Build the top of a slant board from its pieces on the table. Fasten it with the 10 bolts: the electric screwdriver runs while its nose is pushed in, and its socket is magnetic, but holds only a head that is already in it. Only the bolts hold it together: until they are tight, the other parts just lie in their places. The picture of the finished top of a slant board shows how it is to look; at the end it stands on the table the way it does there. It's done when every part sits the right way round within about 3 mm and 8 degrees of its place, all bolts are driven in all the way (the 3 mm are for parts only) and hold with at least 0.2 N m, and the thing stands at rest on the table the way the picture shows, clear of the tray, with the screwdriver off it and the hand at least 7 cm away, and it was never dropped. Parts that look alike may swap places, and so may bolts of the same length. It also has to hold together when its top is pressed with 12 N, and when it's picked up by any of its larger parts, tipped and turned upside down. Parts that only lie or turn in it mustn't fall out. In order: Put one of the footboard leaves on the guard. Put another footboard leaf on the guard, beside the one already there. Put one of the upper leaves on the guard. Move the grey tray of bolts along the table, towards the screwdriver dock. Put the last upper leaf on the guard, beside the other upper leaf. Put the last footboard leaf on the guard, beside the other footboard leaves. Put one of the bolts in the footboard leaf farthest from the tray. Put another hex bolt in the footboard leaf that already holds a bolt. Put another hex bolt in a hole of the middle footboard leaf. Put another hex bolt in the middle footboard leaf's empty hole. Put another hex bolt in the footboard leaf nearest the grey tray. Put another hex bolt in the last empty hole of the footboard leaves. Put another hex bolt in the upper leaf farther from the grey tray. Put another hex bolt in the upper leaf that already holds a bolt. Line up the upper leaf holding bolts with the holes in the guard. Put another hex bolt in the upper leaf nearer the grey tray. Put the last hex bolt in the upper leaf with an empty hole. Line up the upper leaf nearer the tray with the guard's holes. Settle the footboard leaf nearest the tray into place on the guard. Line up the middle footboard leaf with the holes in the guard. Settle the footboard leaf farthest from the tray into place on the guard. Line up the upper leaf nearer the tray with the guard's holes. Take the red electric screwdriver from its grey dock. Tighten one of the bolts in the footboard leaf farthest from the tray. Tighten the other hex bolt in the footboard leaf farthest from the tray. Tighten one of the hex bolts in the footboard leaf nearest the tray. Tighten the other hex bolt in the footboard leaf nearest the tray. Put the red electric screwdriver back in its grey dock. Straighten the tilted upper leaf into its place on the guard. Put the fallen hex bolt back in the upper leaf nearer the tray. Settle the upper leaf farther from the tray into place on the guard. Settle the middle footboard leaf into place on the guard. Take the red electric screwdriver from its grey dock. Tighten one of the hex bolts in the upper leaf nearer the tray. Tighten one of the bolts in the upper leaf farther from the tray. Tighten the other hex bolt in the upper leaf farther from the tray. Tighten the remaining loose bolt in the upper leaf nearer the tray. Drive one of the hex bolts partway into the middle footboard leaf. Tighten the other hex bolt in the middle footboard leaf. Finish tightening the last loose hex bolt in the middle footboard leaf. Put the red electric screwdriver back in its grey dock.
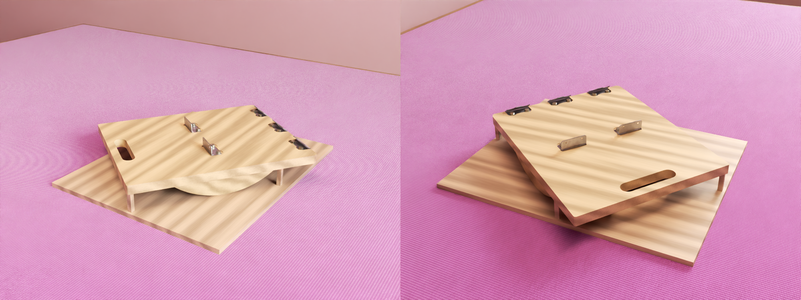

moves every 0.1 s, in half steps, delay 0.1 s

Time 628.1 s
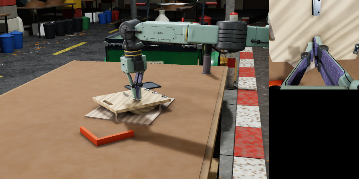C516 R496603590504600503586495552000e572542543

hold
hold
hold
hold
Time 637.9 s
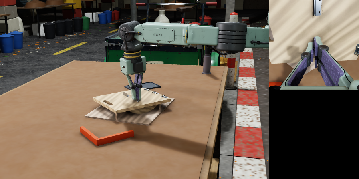C516 R496604590505600504585494552000e572543543

hold
hold
hold
hold
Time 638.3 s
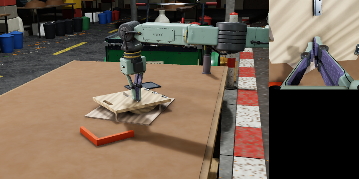C516 R496604590505600504585494552000e572543543

hold
hold
hold
hold
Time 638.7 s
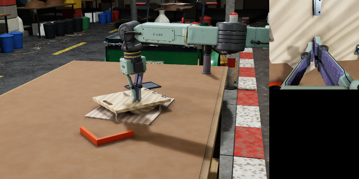C516 R496604590505600504585494552000e572543543

hold
hold
hold
hold
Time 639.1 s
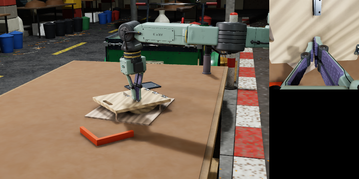C516 R496604590505600504585494552000e572543543

hold
hold
hold
hold
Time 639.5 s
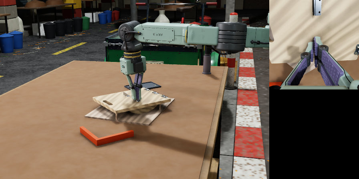C516 R496604590505600504585494552000e572543543

hold
hold
hold
hold
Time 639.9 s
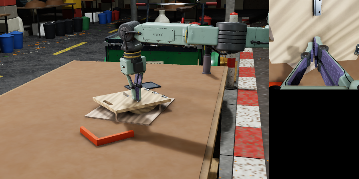C516 R496604590505600504585494552000e572543543

hold
hold
R500500500500500500514
R500500500500500500503
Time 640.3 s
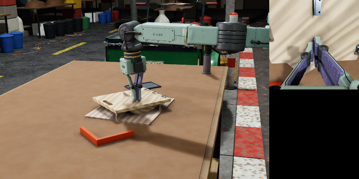C516 R496604590505600504585494552000e572543543

hold
hold
hold
R500496500
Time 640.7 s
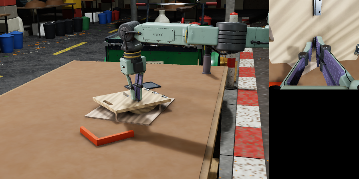C516 R496604590505600504585494552008e572543543

R500490500500500500536
R499484501
R500480503500500500540
R501484501500500500539
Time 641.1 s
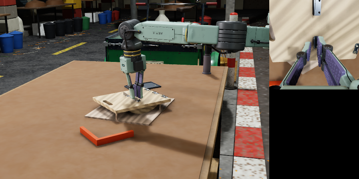C516 R496602590505600504585494552019e572542544

R500490500
R499494499
hold
hold
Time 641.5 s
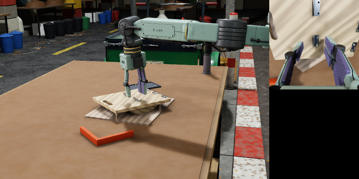C516 R496600590505600504585494552055e572541544

hold
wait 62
R500500500500500500464
R500492508
R500480520
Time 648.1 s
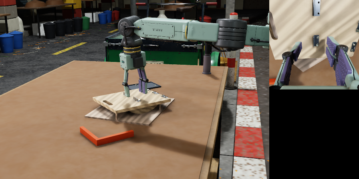C516 R496599590505600504585494552058e572541544

R501476547499502501500
R502484576499504501500
R502494599499506501500
R500500603499506501500
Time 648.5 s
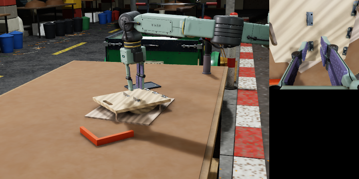C516 R496596599505600503586494550025e569539548

R501500605500506503500
R503500600500506503500
R503500598499506501500
R504500602499506501500
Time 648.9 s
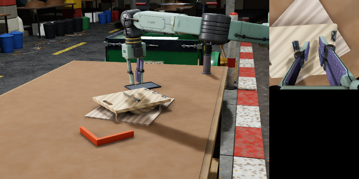C516 R497596621503600502588496547022e562538559

R506500600500506503500
R504500599500506503500
R502500599499506501500
R499502602499506501500
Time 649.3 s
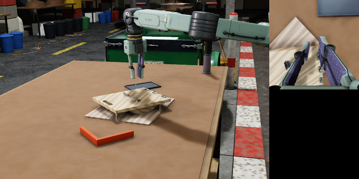C516 R497595642502600501590498543022e555537573

R499502602500506503500
R503502603500506503500
R506512600500506503500
R505528585500504503500
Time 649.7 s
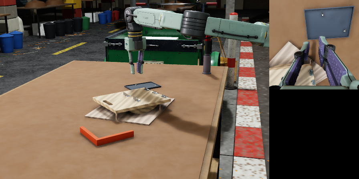C516 R498596664501600500592499539022e551538591

R502544554500502503500
R500558525
R500560506
R500550500
